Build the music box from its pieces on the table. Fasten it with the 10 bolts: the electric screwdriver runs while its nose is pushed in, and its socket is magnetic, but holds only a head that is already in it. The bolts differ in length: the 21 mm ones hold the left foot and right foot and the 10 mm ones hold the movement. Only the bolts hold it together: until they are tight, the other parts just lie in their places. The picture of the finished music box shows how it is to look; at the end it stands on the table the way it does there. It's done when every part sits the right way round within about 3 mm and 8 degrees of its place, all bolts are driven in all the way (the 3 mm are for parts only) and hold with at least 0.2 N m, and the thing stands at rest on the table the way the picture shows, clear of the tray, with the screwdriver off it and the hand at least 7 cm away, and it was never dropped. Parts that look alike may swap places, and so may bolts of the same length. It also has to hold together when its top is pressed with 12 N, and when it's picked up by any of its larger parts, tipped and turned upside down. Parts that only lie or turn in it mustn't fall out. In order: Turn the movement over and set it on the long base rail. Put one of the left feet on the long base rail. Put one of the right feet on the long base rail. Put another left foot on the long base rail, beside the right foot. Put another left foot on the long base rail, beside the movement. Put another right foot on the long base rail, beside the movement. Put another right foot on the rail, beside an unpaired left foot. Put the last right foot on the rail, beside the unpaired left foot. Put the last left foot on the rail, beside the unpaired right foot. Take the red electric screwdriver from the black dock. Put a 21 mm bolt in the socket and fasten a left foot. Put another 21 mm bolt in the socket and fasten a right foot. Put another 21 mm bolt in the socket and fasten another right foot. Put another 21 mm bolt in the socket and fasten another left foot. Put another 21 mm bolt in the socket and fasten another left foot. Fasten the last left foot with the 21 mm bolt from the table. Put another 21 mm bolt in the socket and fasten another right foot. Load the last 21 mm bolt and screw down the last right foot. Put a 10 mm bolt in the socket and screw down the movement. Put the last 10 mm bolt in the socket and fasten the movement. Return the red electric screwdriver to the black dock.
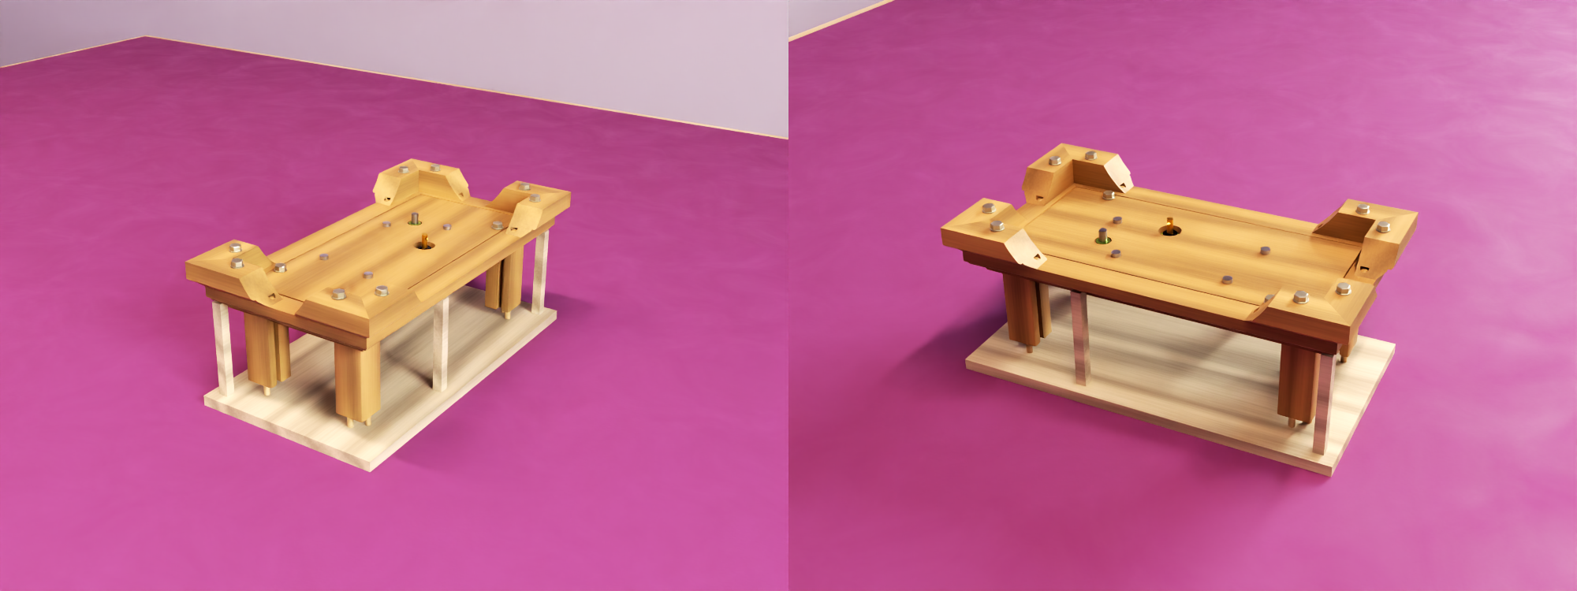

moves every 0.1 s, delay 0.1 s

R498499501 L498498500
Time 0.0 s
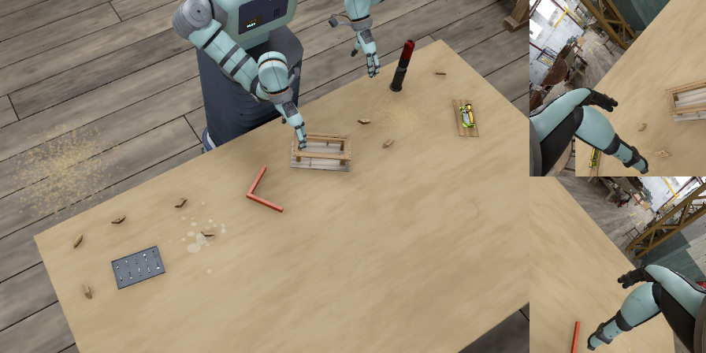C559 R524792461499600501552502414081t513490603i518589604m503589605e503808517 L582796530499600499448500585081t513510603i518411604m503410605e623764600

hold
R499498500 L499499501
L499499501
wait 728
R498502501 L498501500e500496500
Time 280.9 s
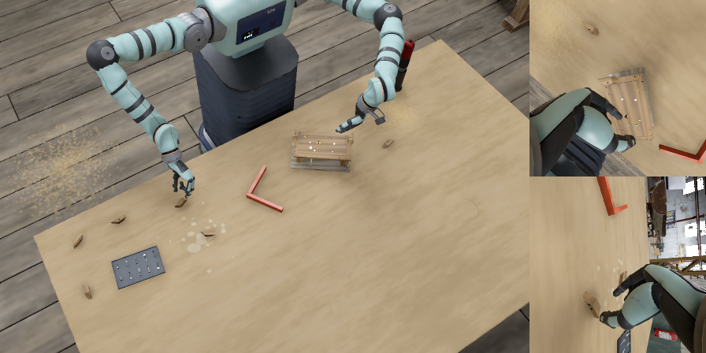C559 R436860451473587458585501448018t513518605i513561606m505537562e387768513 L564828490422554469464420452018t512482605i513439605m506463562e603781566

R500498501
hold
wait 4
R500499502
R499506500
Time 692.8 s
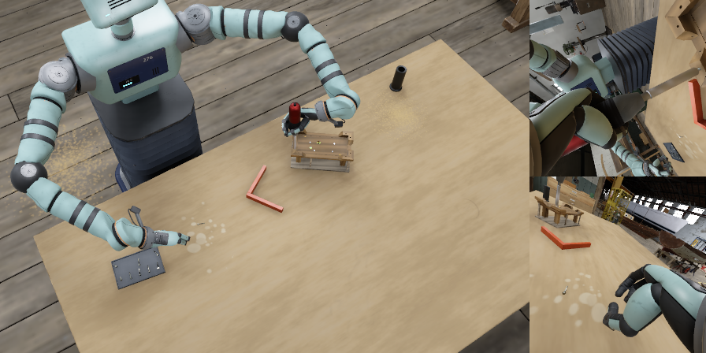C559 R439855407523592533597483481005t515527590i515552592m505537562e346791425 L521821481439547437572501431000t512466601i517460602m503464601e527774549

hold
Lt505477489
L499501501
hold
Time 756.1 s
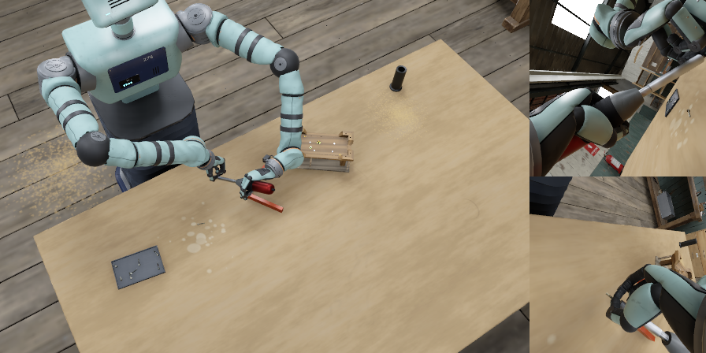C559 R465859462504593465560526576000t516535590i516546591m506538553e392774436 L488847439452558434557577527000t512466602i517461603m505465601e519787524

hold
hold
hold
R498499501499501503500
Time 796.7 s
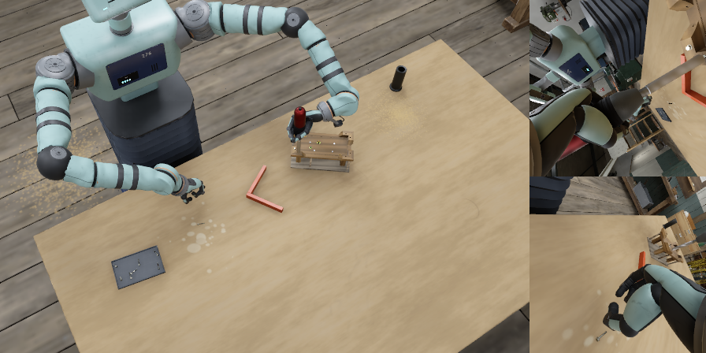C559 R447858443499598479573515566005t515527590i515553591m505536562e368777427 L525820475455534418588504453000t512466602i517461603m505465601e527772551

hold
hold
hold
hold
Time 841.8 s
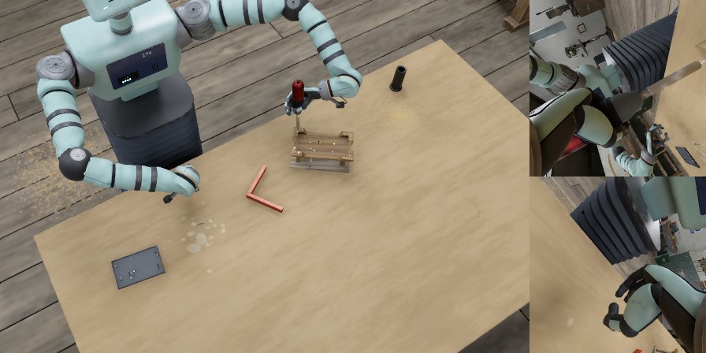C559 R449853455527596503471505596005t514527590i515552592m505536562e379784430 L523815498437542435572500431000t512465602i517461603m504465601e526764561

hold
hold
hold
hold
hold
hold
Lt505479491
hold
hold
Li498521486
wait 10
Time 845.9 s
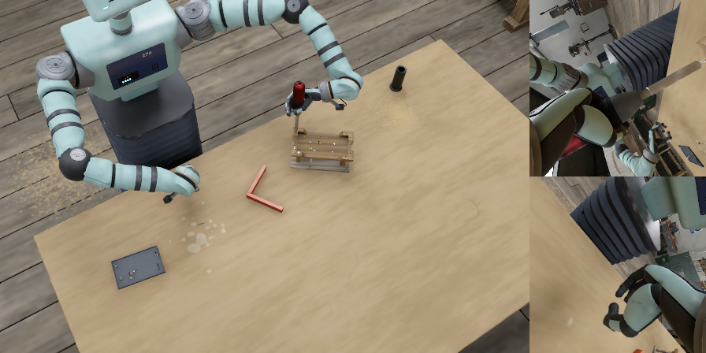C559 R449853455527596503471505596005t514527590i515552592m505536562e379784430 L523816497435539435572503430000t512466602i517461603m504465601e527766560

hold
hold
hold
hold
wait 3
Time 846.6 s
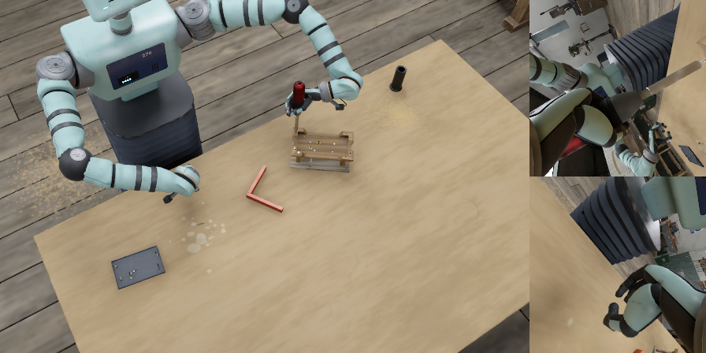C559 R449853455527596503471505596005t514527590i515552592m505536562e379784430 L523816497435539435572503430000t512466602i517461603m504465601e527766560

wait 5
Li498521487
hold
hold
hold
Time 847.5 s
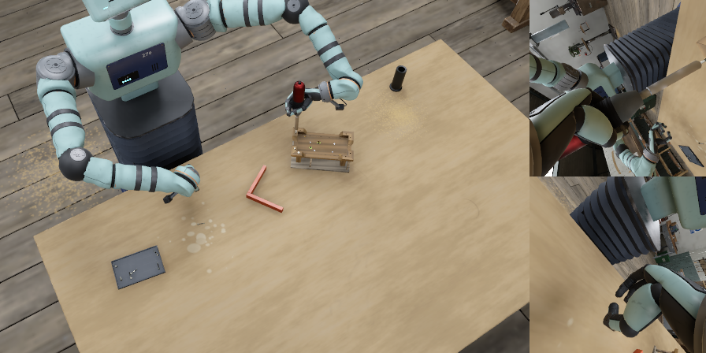C559 R449853455527596503471505596005t514527590i515552592m505536562e379784430 L523816497435539435572503430000t512466602i517461603m504466601e527766560

Li498522486
hold
hold
hold
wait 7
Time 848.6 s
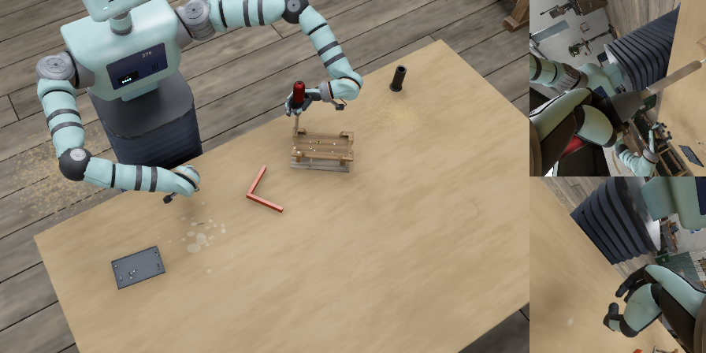C559 R449853455527596503471505596005t514527590i515552592m505536562e379784430 L523816497435539435572503430000t512466602i517461603m504466601e527766560

hold
hold
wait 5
L497498501
hold
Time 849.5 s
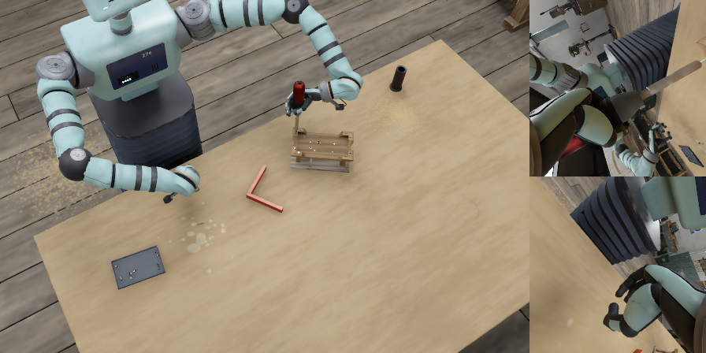C559 R449853455527596503471505596005t514527590i515552592m505536562e379784430 L523816497435539435572503430000t512466602i517461603m504466601e527766560

L498499500
L498499500
L498499501
L498499501
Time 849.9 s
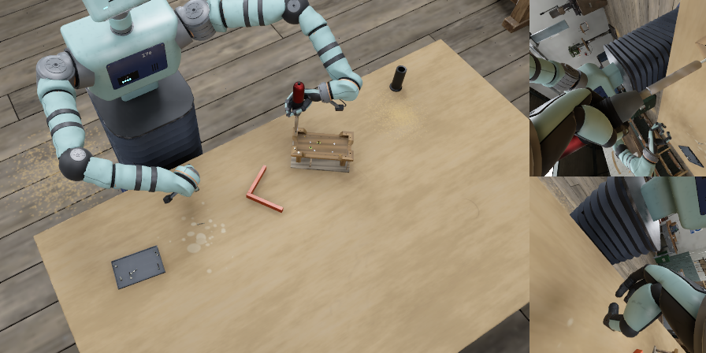C559 R449853455527596503471505596005t514527590i515552592m505536562e379784430 L522816497435539435572503430000t512466602i517461603m504466601e527766560

L498499501
L498499501
L498500501
L498500500
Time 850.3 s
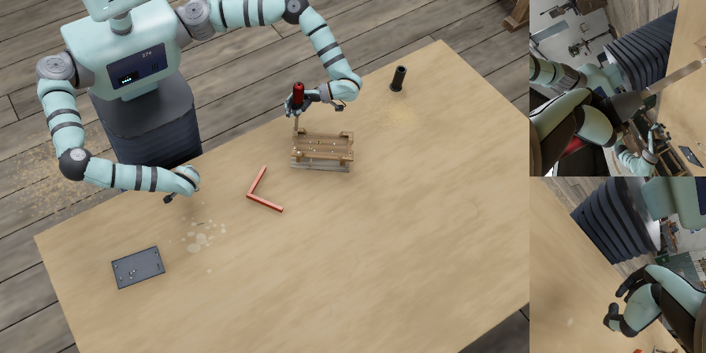C559 R449853455527596503471505596005t514527590i515552592m505536562e379784430 L522817497435539435572503430000t512466602i517461603m504466601e527766560

L498500500
L498501501
L498501502
L498500501
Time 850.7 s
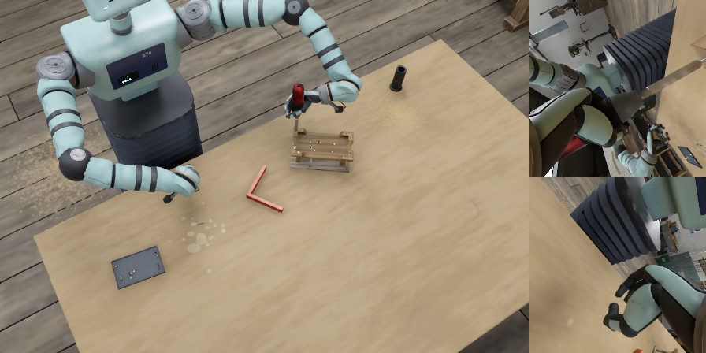C559 R449853455527596503471505596005t514527590i515552592m505536562e379784430 L522818497435539435572503430000t512466602i517461603m504466601e527767559

L498500501
L498500500
L499499500
L499499500
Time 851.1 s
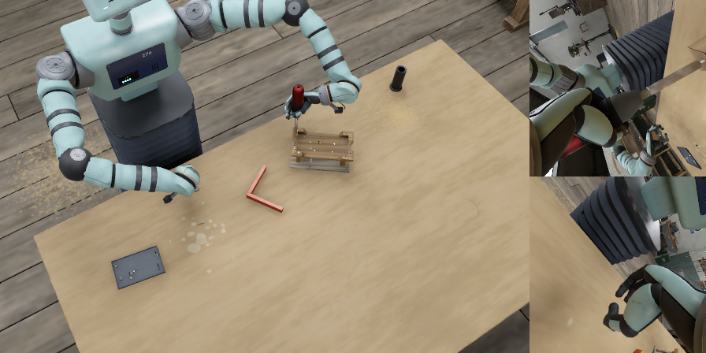C559 R449853455527596503471505596005t514527590i515552592m505536562e379784430 L522820497435539435572503430000t512466602i517461603m504466601e527767559

L498499501e500500493
Re502501500 L497499501
L498497501
hold
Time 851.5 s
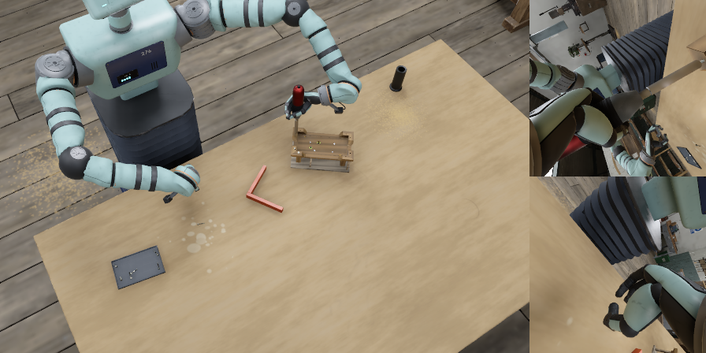C559 R449853455527596503471505596005t514527590i515552592m505536562e379784431 L522820497435539435572503430000t512466602i517461603m504466601e527767558

hold
hold
hold
hold
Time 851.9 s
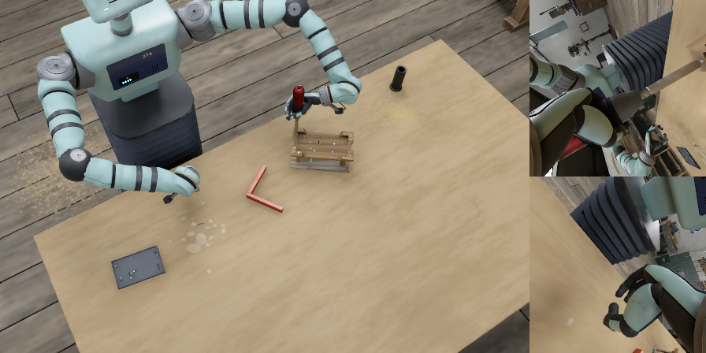C559 R449853454527596503471505596005t514527590i515552592m505536562e379784430 L523820497435539435572503431000t512466602i517461603m504466601e527768559

hold
L498498500
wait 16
Li498522485
hold
hold
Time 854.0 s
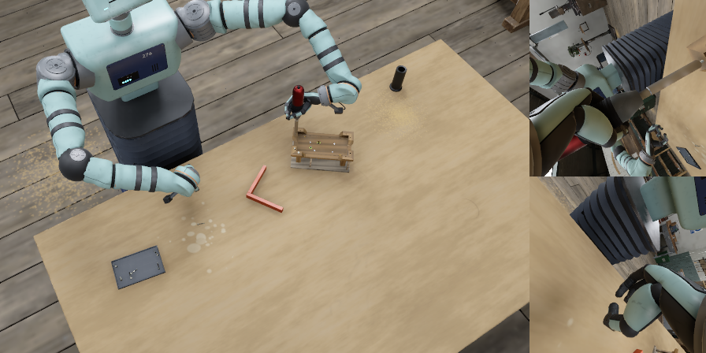C559 R449853455527596503471505596005t514527590i515552592m505536562e379784430 L522820497435539435572503431000t512466602i517461603m504466601e527768559

Li498521486
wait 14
L498498501
L498500501
L498501501
L498502501
hold
hold
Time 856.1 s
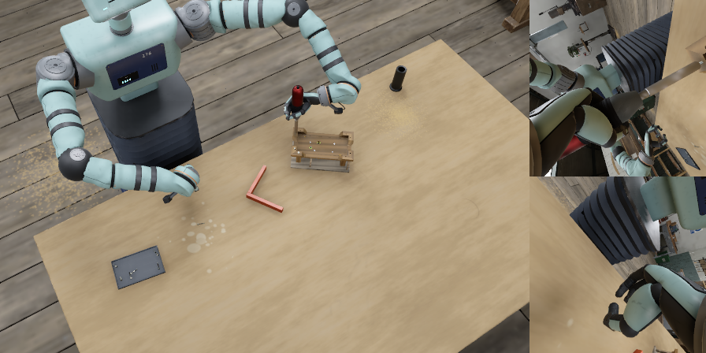C559 R449853455527596503471505596005t514527590i515552592m505536562e379784430 L522821497435540435572503431000t512466602i517461603m504466601e527768559

hold
L499501501
hold
L498501500
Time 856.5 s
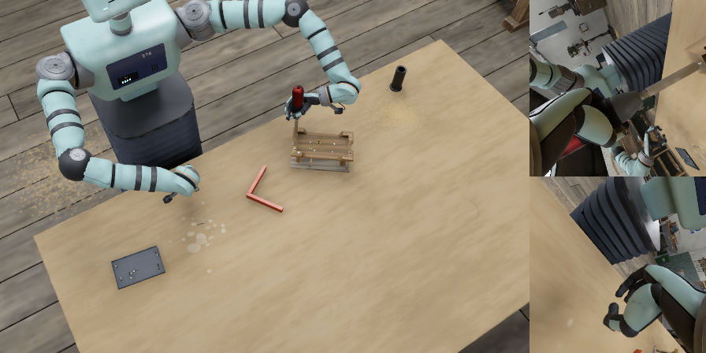C559 R449853455527596503471505596005t514527590i515552592m505536562e379784430 L522821498435540435572503431000t512466602i517461603m504466601e527768559

hold
hold
hold
hold
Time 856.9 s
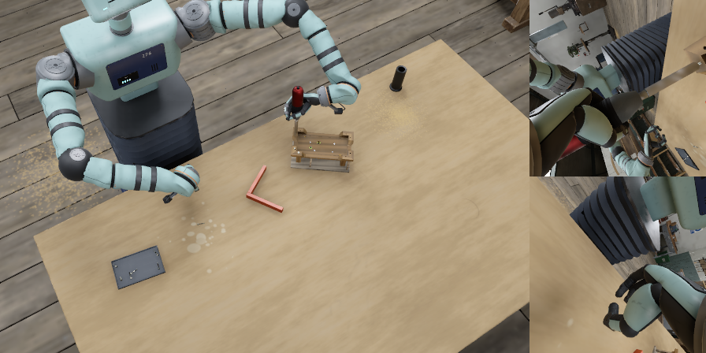C559 R449853455527596503471505596005t514527590i515552592m505536562e379784430 L522821497435540435572503431000t512466602i517461603m504466601e527768558

hold
hold
L499500500
hold
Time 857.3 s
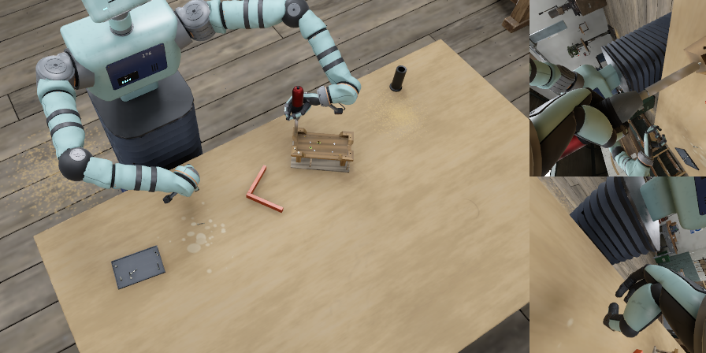C559 R449853455527596503471505596005t514527590i515552592m505536562e379784430 L522821497435540435572503431000t512466602i517461603m504466601e527768558

hold
hold
L498501501
hold
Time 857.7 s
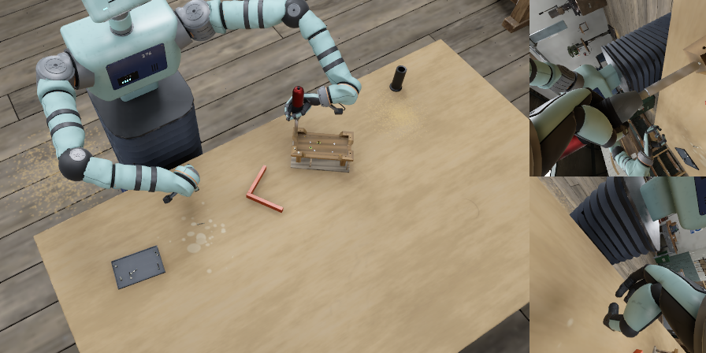C559 R449853455527596503471505596005t514527590i515552592m505536562e379784430 L522821497435540435572503431000t512466602i517461603m504466601e527769558

hold
L498500500
hold
hold
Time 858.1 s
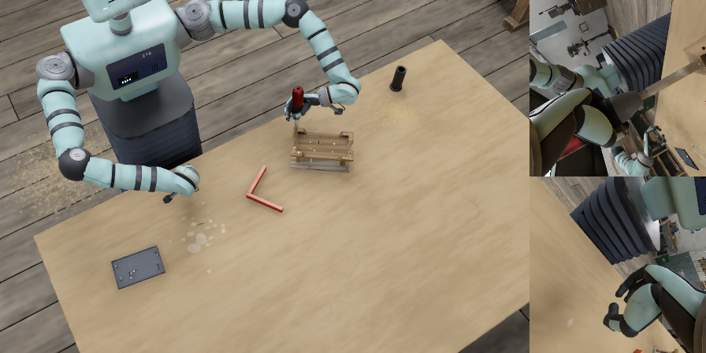C559 R449853455527596503471505596005t514527590i515552592m505536562e379784430 L522822497435540435572503431000t512466602i517461603m504466601e527769558

hold
hold
hold
hold
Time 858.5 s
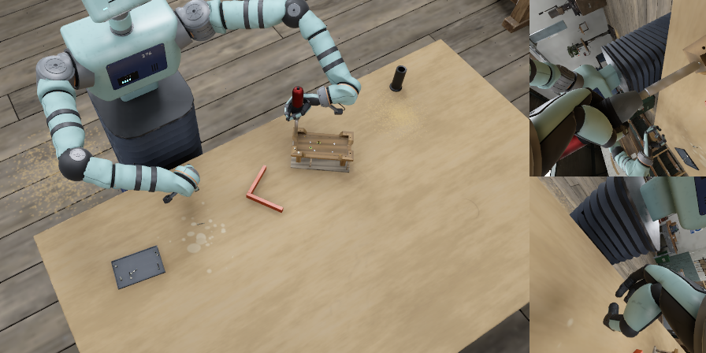C559 R449853455527596503471505596005t514527590i515552592m505536562e379784430 L522822497435540435572503431000t512466602i517461603m504466601e527769558

R497499495500503500500 Lt506478490
R493500487501506501500
R489501478501510502500 L498500500
R487501469501514502500
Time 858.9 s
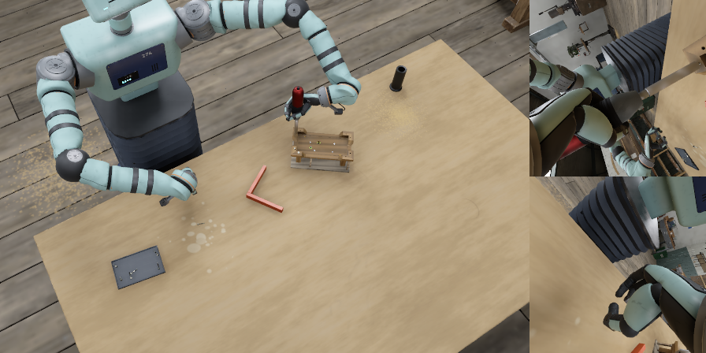C559 R447854451526597502477504597005t514527590i515552592m505536562e377785430 L522822497435540435572503431000t512466602i517461603m504466601e527769558

R486500466502516502500 L498501500
R486499467502517503500
R486499468501517503500
R487499469502517503500 L499500501
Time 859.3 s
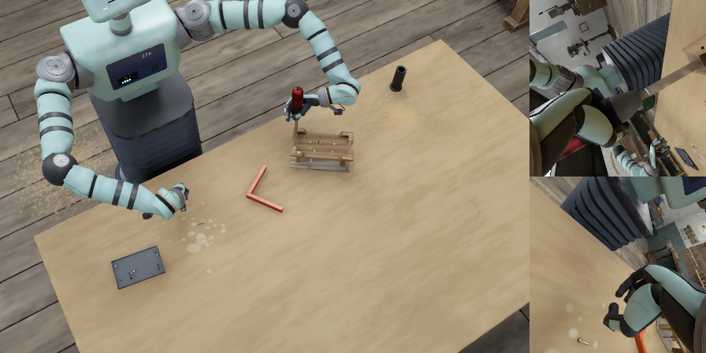C559 R441854436522598499502501600005t514527590i515552592m505536562e368785427 L522822497435540435572503431000t512466602i517461603m504466601e527769558

R488498469502517503500
R489497470501517503500 L499500501
R489497472501518503500
R489498473502518503500
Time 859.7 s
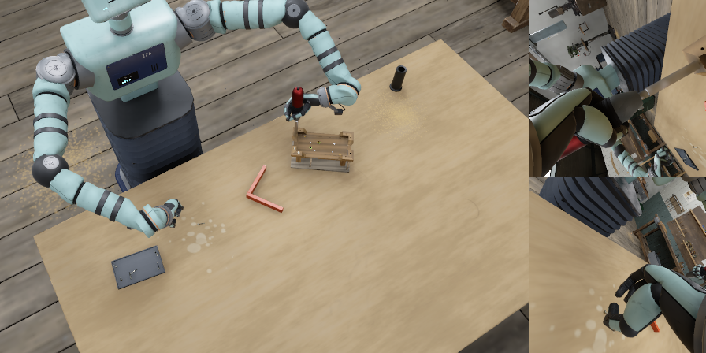C559 R436854422517599497528499596005t514527590i515552592m505536562e362786426 L522822497435540435572503431000t512466602i517461603m504466601e527769558

R490498474502517502500 L498500501
R490498474501517502500
R490500475501517503500
R491501476501517503500 L499500501i498520487
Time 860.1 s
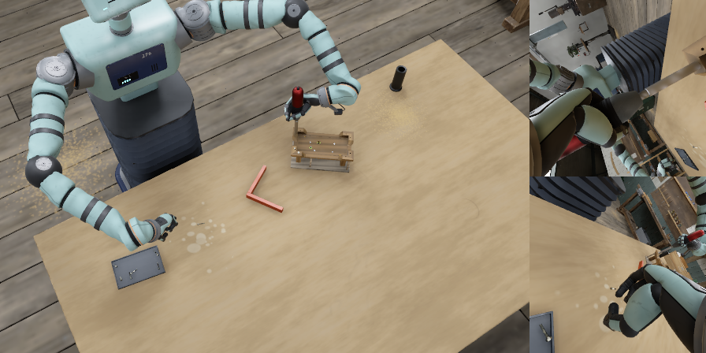C559 R431854410512599496553497585005t514527590i515552592m505536562e357786426 L522822497435540435572503431000t512466602i517461603m504466601e527769558

R491501476501517503500
R490502477502517503500
R491503479502517502500
R491504481501517502500
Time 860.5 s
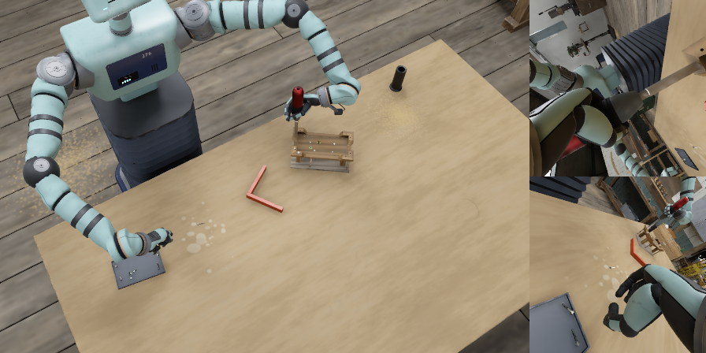C559 R427855399506600497573498568005t514527590i515552592m505536562e355787426 L522822498435540435572503431000t512466602i517461603m504466601e527769558

R492506482501517503500 L498500500
R493508483501517503500
R494512486501517503500 L499501501
R496516489501517503500
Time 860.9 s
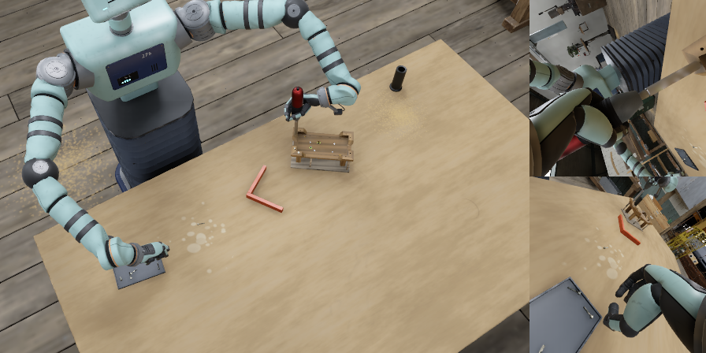C559 R423859391501600498589500546005t514527590i515552592m505536562e354789426 L522822497435540435572503431000t512466602i517461603m504466601e527769558

R498517493501512502500
R499516498500506501500
R499511500500503500500 L499500500
hold
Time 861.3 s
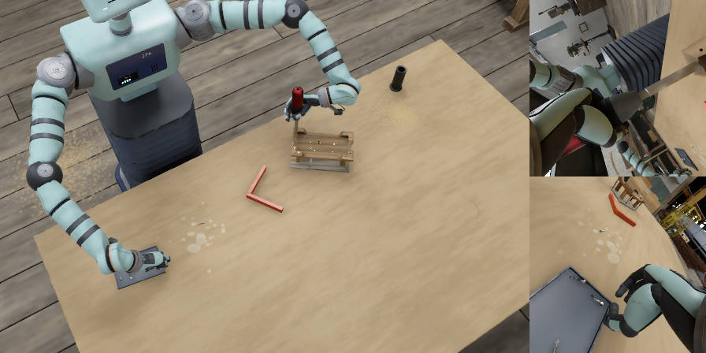C559 R422867389498600500595502532005t514527590i515552592m505536562e355793427 L522823497436540435572503431000t512466602i517461603m504466601e527769558

hold
L498500501
hold
hold
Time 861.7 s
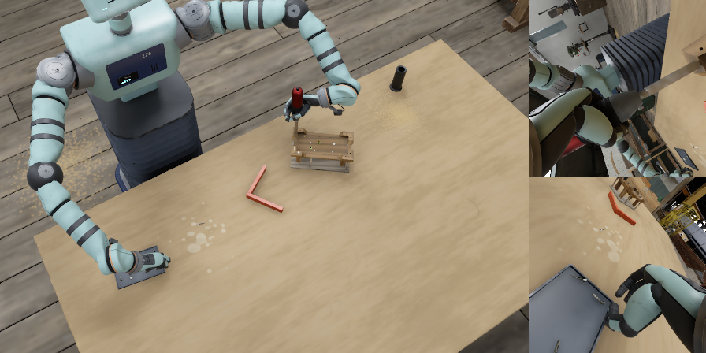C559 R422867389499600500595501532005t514527590i515552592m505536562e355794427 L522823497435540435572503431000t512466602i517461603m504466601e527769558

hold
hold
hold
hold
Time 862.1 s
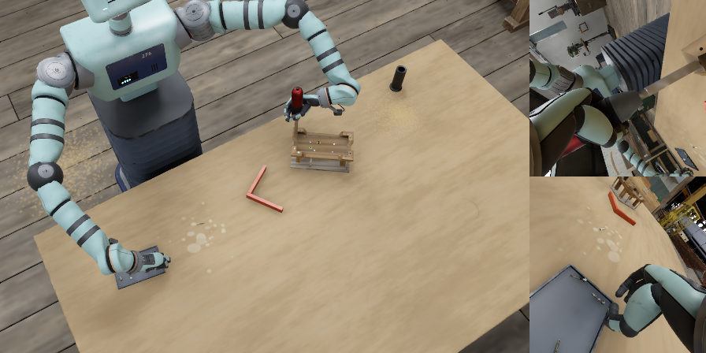C559 R422867389499600500595502532005t514527590i515552592m505536562e355794427 L522823497435540435572503431000t512466602i517461603m504466601e527769558

hold
hold
hold
hold
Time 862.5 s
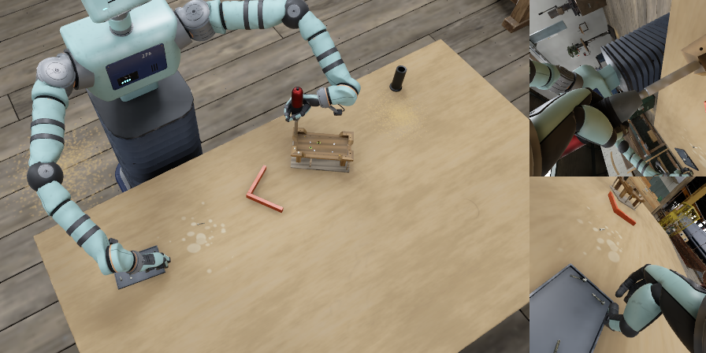C559 R422867389499600500595502532005t514527590i515552592m505536562e355794427 L522823497435540435572503431000t512466602i517461603m504466601e527769558

hold
hold
hold
hold
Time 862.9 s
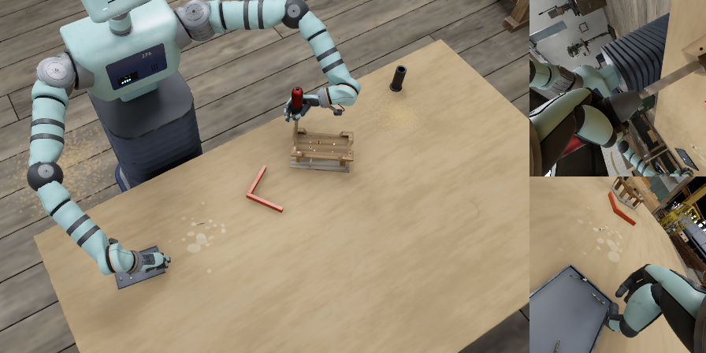C559 R422867389499600500595502532005t514527590i515552592m505536562e355794427 L522823497435540435572503431000t512466602i517461603m504466601e527769558

hold
hold
hold
L499499501
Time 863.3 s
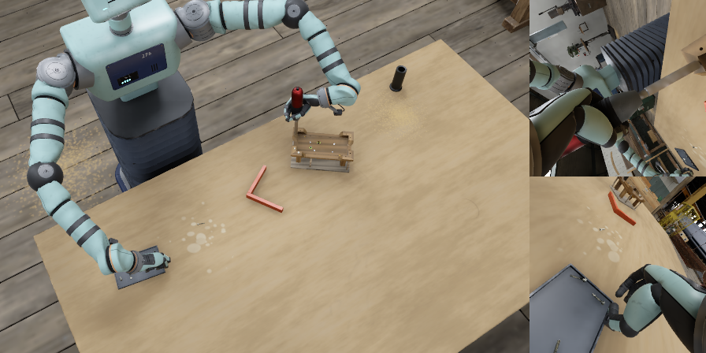C559 R422867389499600500595502532005t514527590i515552592m505536562e355794427 L522823497435540435572503431000t512466602i517461603m504466601e527769558

L499497500501500500500
L498498495505500499500
L497501489511500498500
L496502486514500498500
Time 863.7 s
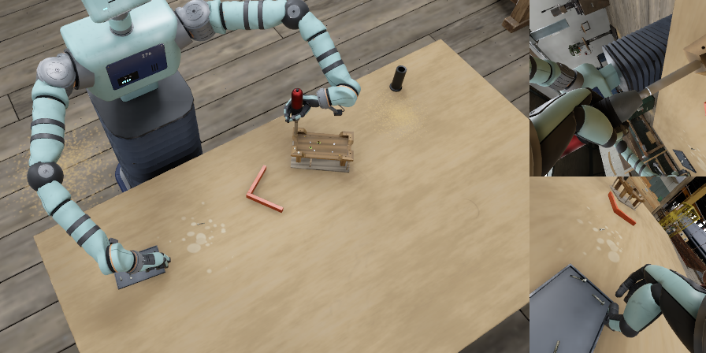C559 R423867389498600500595502532005t514527590i515552592m505536562e355794427 L522823496436544437572506431000t512466602i517461603m504466601e527769557

L496503485514500498500
L496504486514500498500
L496505487514500497500
L496506487514500497500
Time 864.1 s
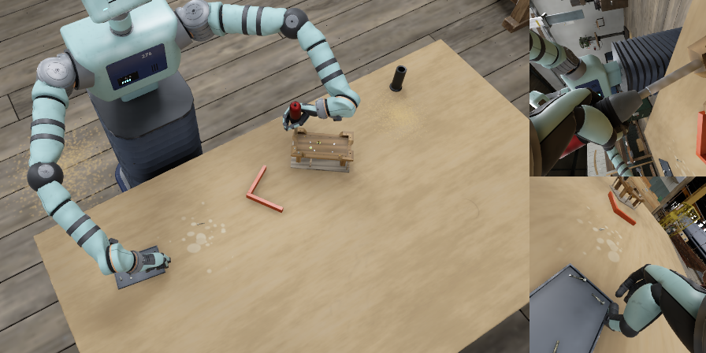C559 R423867388498600500595502532005t514527590i515552592m505536562e355794427 L521825489437558449572519433000t512466602i517461603m504466601e526770548

L497506488513500497500
L498502493509500498500
L499497498
L499493501
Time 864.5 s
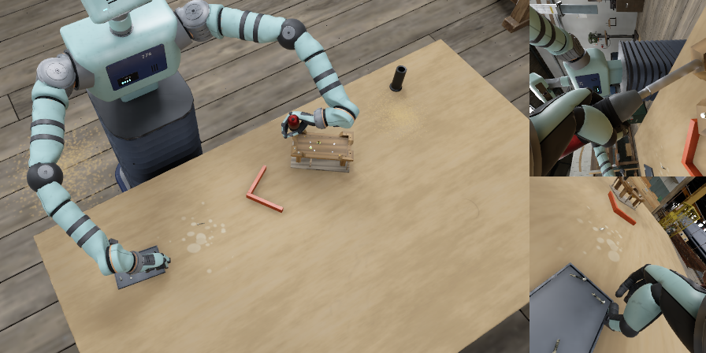C559 R423867388498600500595502532005t514527590i515552592m505536562e355794427 L520828485439568459573528437000t512466602i517461603m504466601e524772539

L500491502e498497495
L500491502
L499492502
L499495502
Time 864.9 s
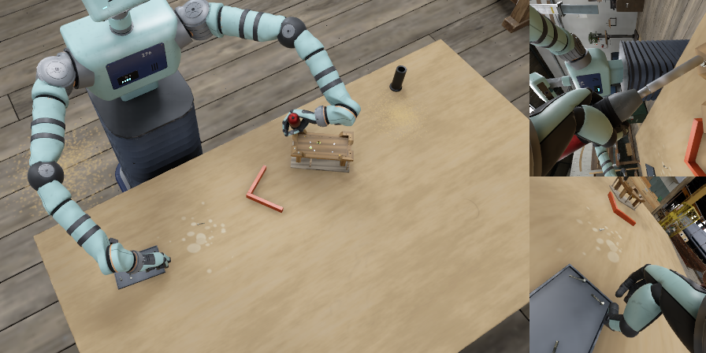C559 R423867389498600500595502532005t514527590i515552592m505536562e355794427 L521826485439568459573527437000t512466602i517461603m504466601e524770539

hold
hold
hold
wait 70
R497502504500503500500 L498491498500499500500
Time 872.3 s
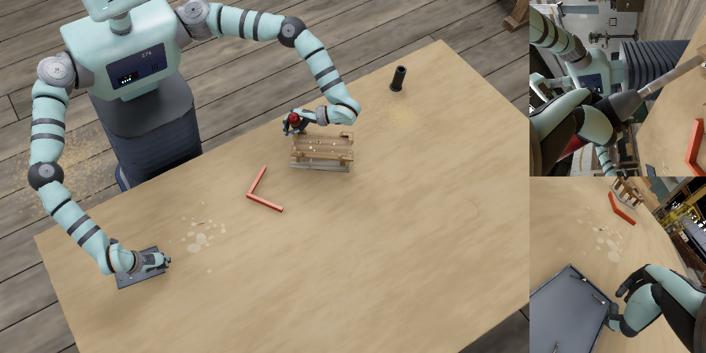C559 R423867388498600500595502532005t514527590i515552592m505536562e355794427 L521825485439568459573527437000t512466602i517461603m504466601e524770539

R494507507500507500500 L497484494501498501500t505478489
R493509507500508500500 L495481490503494503500
R495509505500506500500 L491483486504490506500
R497508503500503500500 L488489483505487508500t505479490
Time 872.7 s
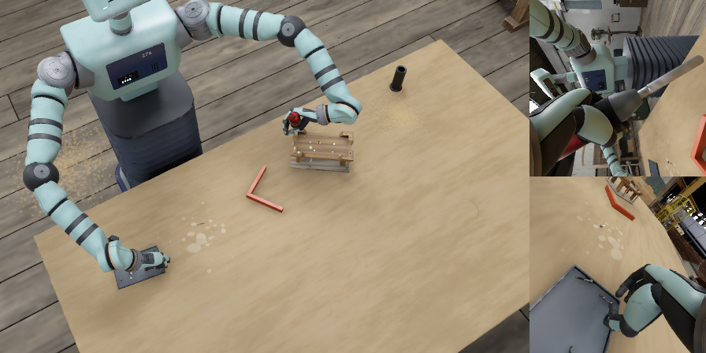C559 R421870390498600500597502524005t514527590i515552592m505536562e351794427 L520821482439567457575530441000t512465602i517461603m504466601e524769539

R498508503i500499500 L486497481506486509500
R498505502t500501500i500498499 L485503480506486509500
R497502501t501504499i501497499m500500498 L483508479506486508500
R497502500t501505498i501496499m500500497 L481511479507486508500e498507492
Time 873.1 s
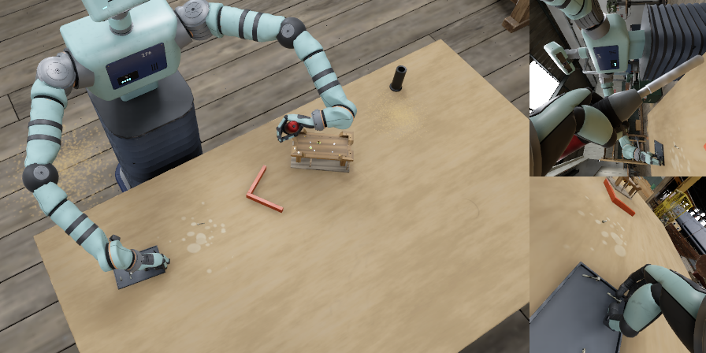C559 R421874391498600500598502521004t514527590i515551591m505536562e351796427 L515819473439563451580545460000t512465601i517461603m504466601e524770538

R496502500 L480513480507486508500
R495502500t500503499i500497500m500500497 L479516480506485508500
R494502501t500503499m500500497 L478519479506485509500
R493503500i500496499 L478519477506485508500
